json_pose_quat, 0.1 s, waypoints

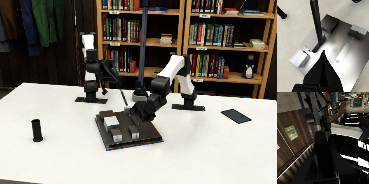R 365 -64 265, 48 87 8, -88 48 -4, 32. L 408 8 132, -22 -68 -70, -76 57 -31, 1. Camera 1689 208 791, -91 -12 -40, -14 99 2
{"right": {"position": [0.365, -0.064, 0.265], "rotation": [0.638, -0.357, 0.578, 0.363], "gripper": 0.032}, "left": {"position": [0.408, 0.008, 0.132], "rotation": [0.255, 0.361, -0.848, 0.294], "gripper": 0.001}}

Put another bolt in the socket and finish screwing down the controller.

{"right": {"position": [0.365, -0.065, 0.265], "rotation": [0.638, -0.352, 0.584, 0.359], "gripper": 0.023}, "left": {"position": [0.407, 0.003, 0.136], "gripper": 0.000}}
